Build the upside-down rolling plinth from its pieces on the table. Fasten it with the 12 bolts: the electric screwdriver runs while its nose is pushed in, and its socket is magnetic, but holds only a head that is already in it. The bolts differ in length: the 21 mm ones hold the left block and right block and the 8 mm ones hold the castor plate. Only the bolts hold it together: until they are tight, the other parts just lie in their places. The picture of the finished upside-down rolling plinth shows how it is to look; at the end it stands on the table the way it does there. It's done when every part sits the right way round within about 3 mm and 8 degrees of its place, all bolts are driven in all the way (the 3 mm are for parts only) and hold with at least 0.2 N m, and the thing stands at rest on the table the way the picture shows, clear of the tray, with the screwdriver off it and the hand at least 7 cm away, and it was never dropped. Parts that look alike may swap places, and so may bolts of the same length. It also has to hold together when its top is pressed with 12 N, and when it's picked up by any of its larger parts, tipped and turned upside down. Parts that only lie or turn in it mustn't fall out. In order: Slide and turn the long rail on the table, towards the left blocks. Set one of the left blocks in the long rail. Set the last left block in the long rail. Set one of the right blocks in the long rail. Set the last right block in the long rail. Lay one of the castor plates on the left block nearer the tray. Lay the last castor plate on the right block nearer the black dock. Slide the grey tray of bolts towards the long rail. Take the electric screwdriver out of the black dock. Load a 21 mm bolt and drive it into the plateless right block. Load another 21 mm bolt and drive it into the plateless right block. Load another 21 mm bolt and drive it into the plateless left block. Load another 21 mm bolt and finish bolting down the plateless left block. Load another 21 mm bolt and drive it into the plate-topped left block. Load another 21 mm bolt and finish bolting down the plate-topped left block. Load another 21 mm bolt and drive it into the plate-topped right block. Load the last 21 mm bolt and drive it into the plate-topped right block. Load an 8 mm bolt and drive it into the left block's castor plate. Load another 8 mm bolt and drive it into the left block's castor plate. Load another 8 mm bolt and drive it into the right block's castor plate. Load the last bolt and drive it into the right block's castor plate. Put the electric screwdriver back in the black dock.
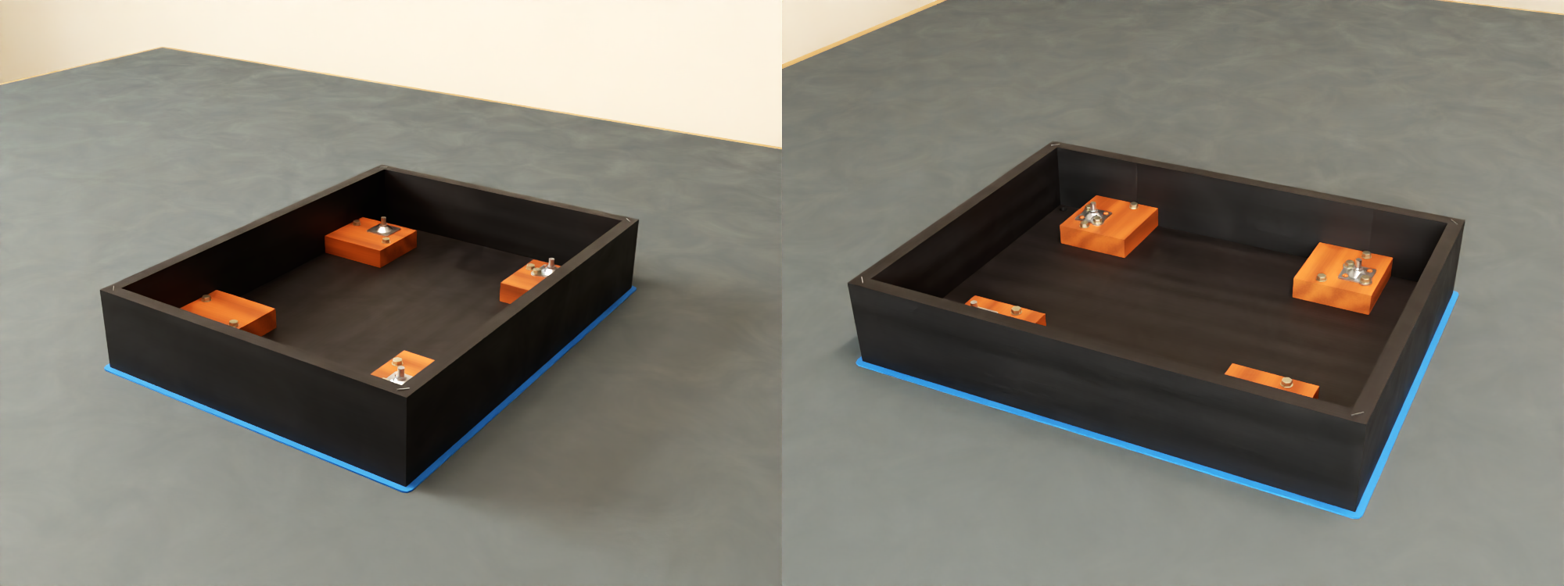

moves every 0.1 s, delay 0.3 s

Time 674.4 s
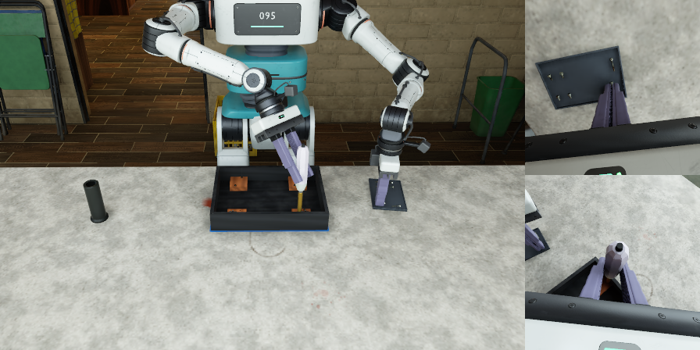C534 R526650479543577452426500433028e431583546 L584689506499600501485500401002e612621575

hold
R499507501
hold
R499508500
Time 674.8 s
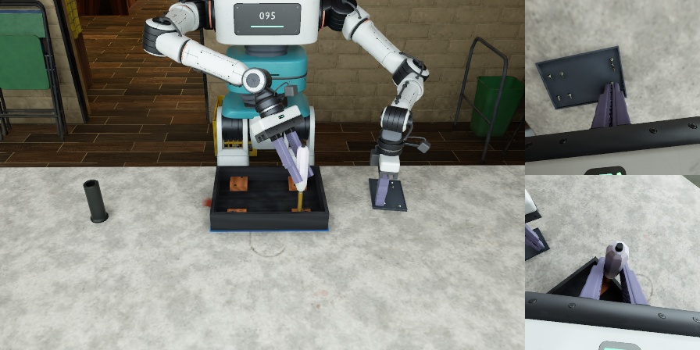C534 R526650479543577452426500433028e431583546 L584689506499600501485500401002e612621575

hold
hold
hold
hold
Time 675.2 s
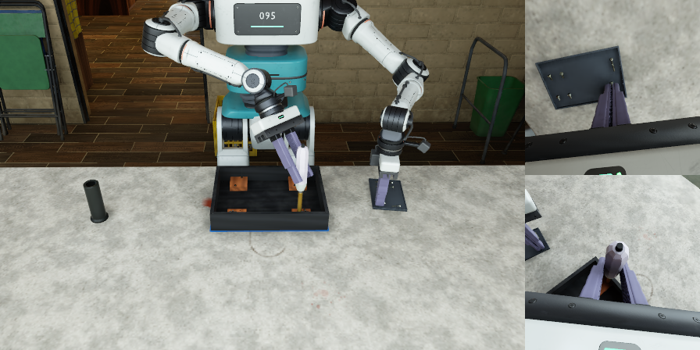C534 R526651479544576452426500433028e431583546 L584689506499600501485500401002e612621575

hold
hold
R499508501
hold
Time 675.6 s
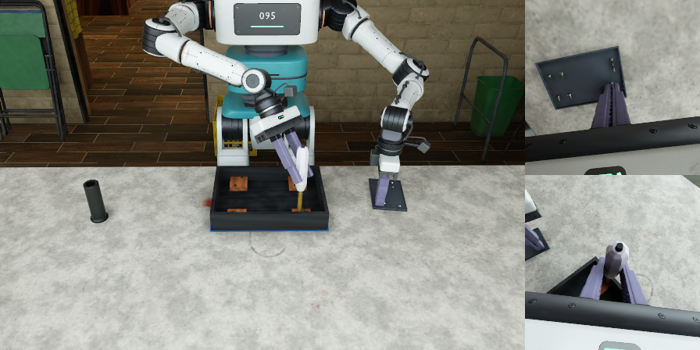C534 R526651479544576452426500433028e431584546 L584689506499600501485500401002e612621575

hold
hold
hold
hold
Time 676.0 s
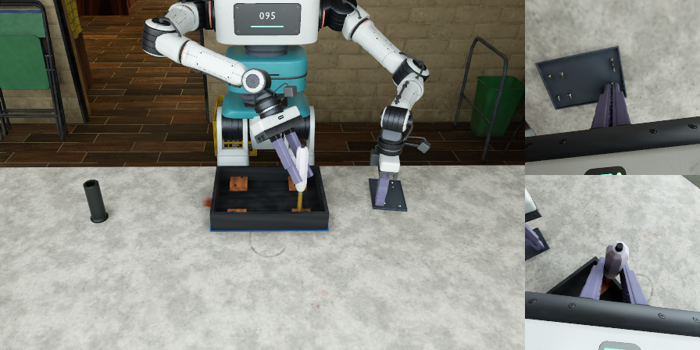C534 R526651480544576452426500433028e431584546 L584689506499600501485500401002e612621575

hold
hold
hold
hold
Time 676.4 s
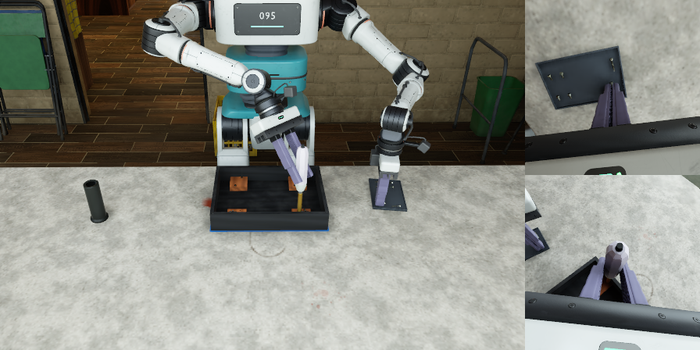C534 R526651480544576452426500433028e431584546 L584689506499600501485500401002e612621575

hold
hold
R500507500
hold
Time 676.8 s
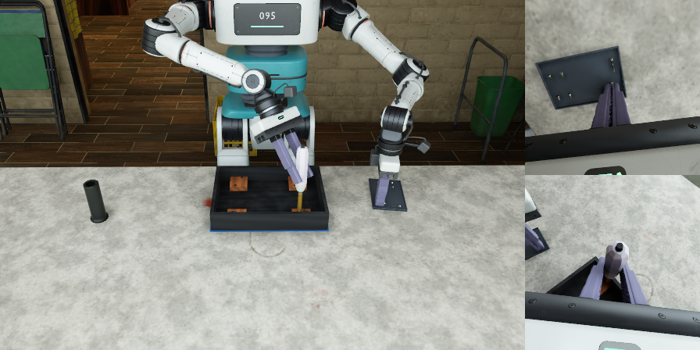C534 R526651480544576452426500433028e431584546 L584689506499600501485500401002e612621575

hold
hold
hold
hold
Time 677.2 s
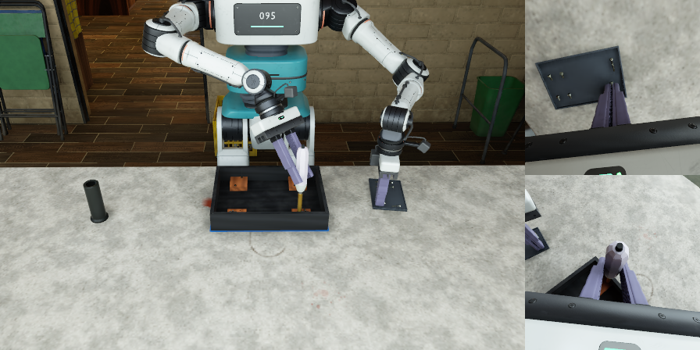C534 R526651479543576452426500433028e431584546 L584689506499600501485500401002e612621575

hold
hold
hold
hold
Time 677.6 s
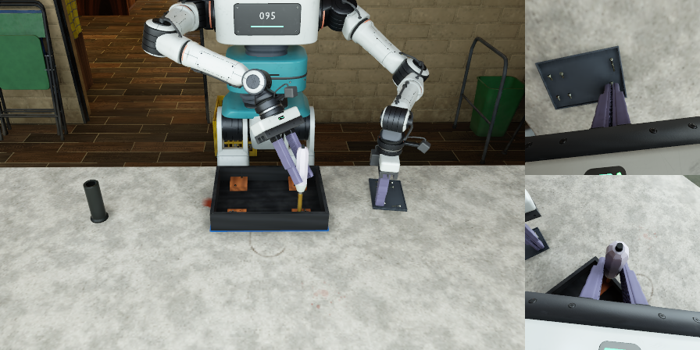C534 R526651479543576452426500433028e431584546 L584689506499600501485500401002e612621575

R499507501
hold
hold
R499506500501501500500
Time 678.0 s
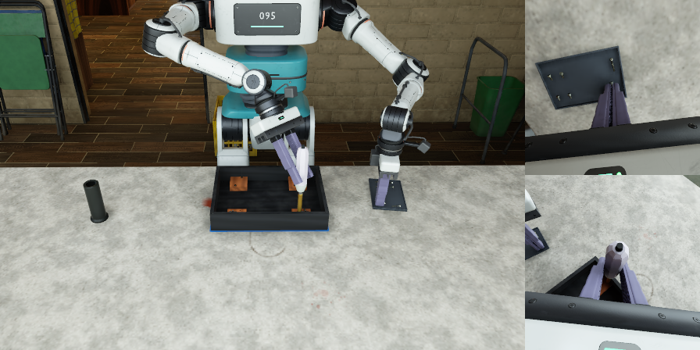C534 R526651479543576452426500433028e431584546 L584689506499600501485500401002e612621575

hold
hold
hold
hold
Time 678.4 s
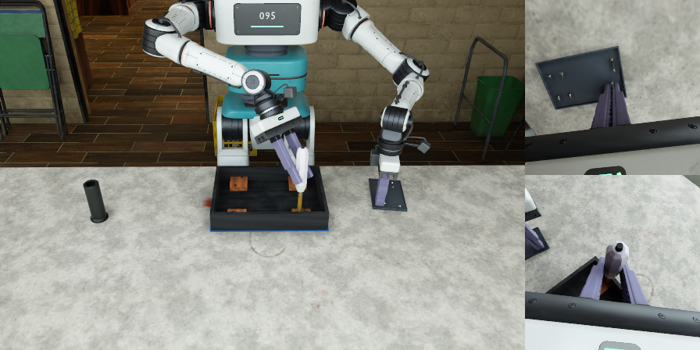C534 R526651479544576453426500432028e431584546 L584689506499600501485500401002e612621575

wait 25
L500496499
R499503500 L499487500
R499501500 L498484500500496501500
R499500501 L497489501500490504500
R499498501 L496495502500486506500
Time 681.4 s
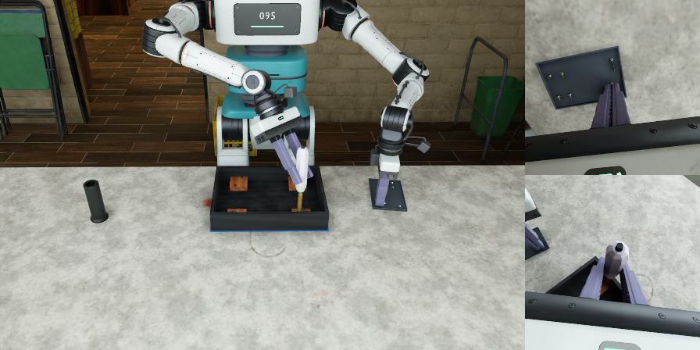C534 R526651479544576453426500432028e431584546 L584689506499600501485500401002e612621575

R500496501 L495498503500484507500
R500493501 L494497503500484508500
R500489502 L494497503501484508500e506499507
R501489502 L495498503502483507500
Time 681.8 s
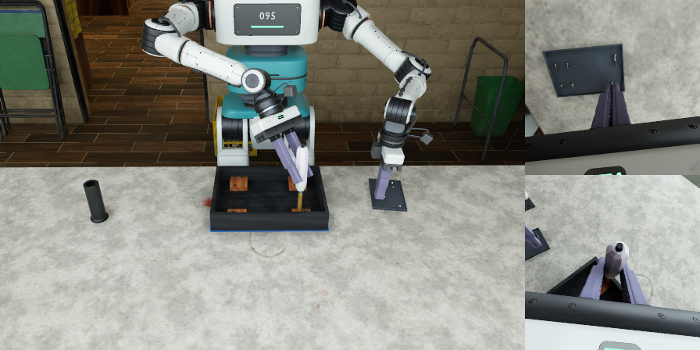C534 R526651479544576453426500432028e431583546 L582684507494600500498500400002e613620576

R501489502500499500500 L495499503502483507500
R502488502 L494498503502484508500
R502487502 L494497503503484508500
R502488502 L494498503504484508500
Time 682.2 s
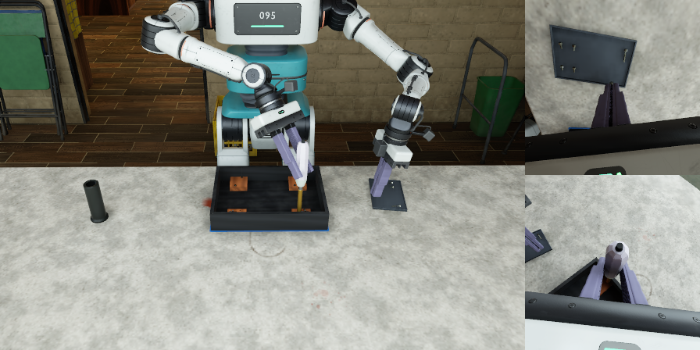C534 R526647480543577453426500433028e431581546 L580683508483598498523502403002e616620580

R501489503500499500500 L494498503504484508500
R502490505500498500500 L494497503504484508500
R505491508500497500500 L494497503504485507500
R507492510500497500500 L495497503505485507500
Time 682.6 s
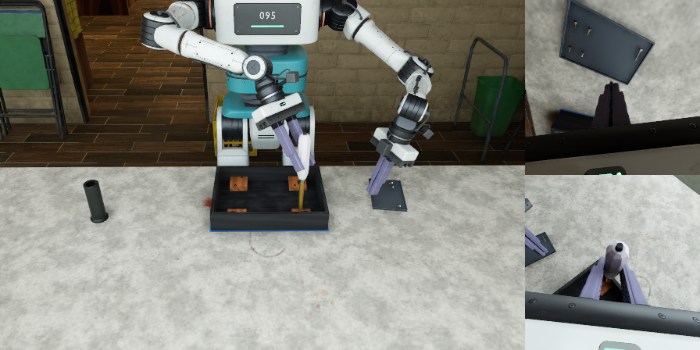C534 R527641481544577454427500432028e430578547 L577682510470595497549512414002e618622584

R507492511500497500500 L495498503506485508500
R507493512500497500500 L495498503506485509500
R507493512500496500500 L495497503506485508500
R507493512500496500500e501493501 L495497503507485508500
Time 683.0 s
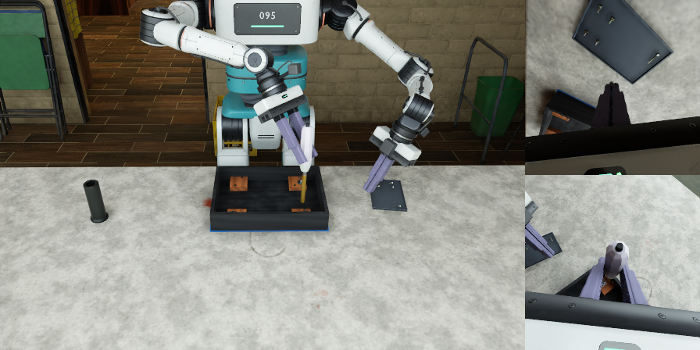C534 R529638484545577455430500429028e430577547 L574680511462592495564523427002e619623586

R506493511500497500500 L494497503508485508500
R507494512500497500500 L495497503508486508500
R508494512500496500500 L495497503508486508500
R507494512500496500500 L495497503508486508500
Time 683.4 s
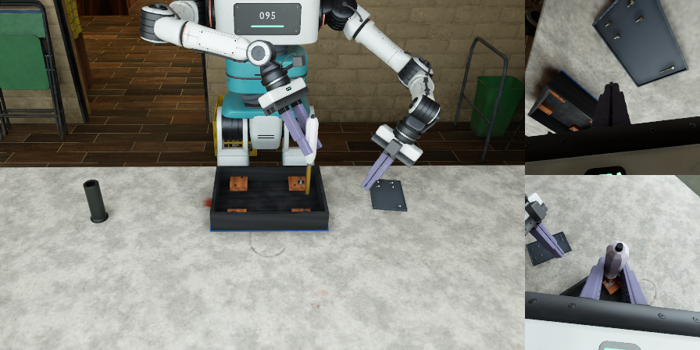C534 R532635489548577458434500425028e430574547 L572679512451587494576538447002e620625589

R507494512500496500500 L495497503508487508500
R508494512500496500500 L494497503509487508500
R508495513500496500500 L495497502510487509500
R508495513500496500500 L495497503510487509500
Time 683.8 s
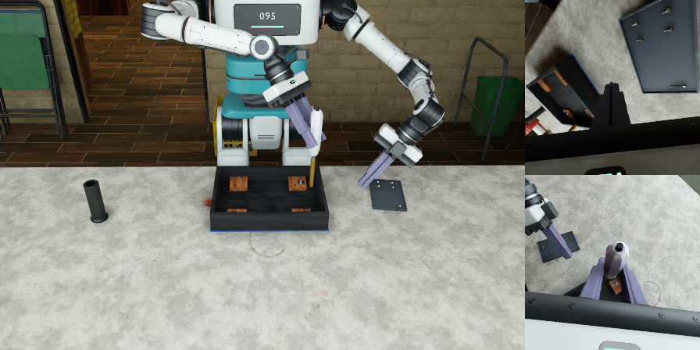C534 R535633495550577461438500422028e431573548 L570678514442581492579553470002e620626592

R508494512500496500500 L495497503510488508500
R507494512500497500500 L495496503511488508500
R507494512500497500500 L495496503511488509500
R507494512500496500500 L495497503511489509500
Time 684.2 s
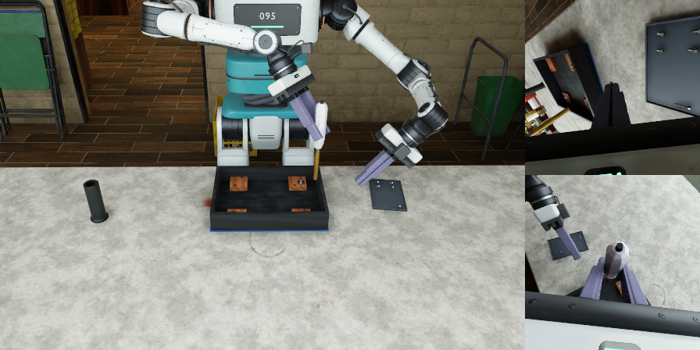C534 R538631500552577464443500418028e431572548 L567677515434574491575566495002e621628594

R507495512500496499500 L495497503511489508500
R507495512500497499500 L495497503512489508500e501500504
R506495511500497500500 L495496503512490509500
R507495511500496500500 L495496503512490509500
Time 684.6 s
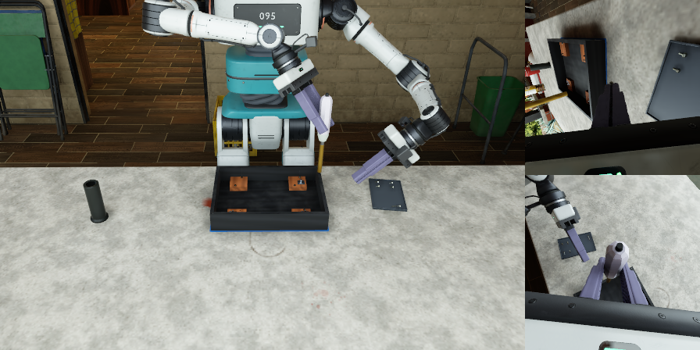C534 R542628506554577467447500415028e432571548 L565675516426566491564574520002e621630596

R507495510500496500500 L495497503513490509500
R506495510500497500500 L496496503513491509500
R506495511500497500500 L495496503513492509500
R506495510500497499500 L495496503514492508500
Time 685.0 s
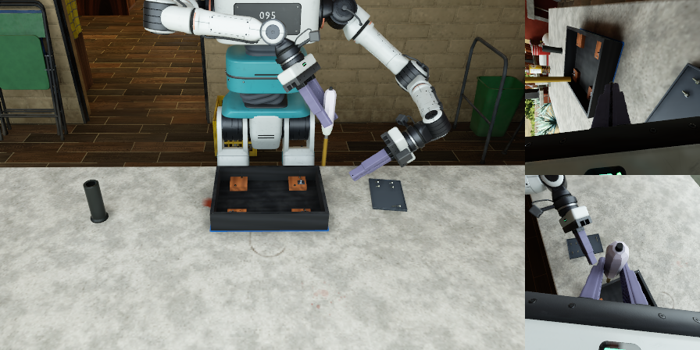C534 R545626511556577470452500412028e433570548 L563673517419558490549576543002e621630598

R505496509500497499500 L495496503514492508500
R505497508 L496496503514492509500
R504497507500498500500 L496496503514493509500
R503497506 L496496504514494509500
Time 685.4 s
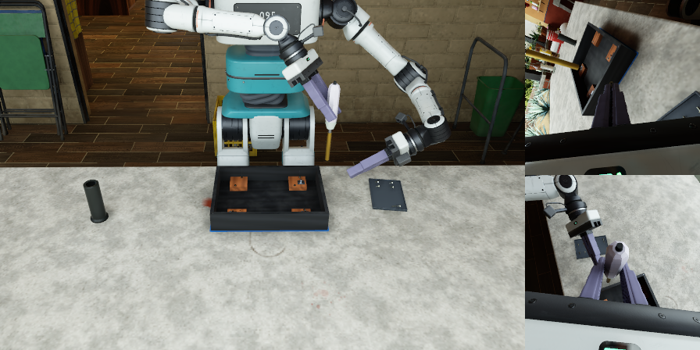C534 R548625515557577472456500410028e434569548 L561671518413549489532570564002e620632599

R503497506500498500500 L495496503514494509500
R504497506 L495497503515494509500
R504498505500498499500 L496496503515494509500
R503499504 L496496503515495509500
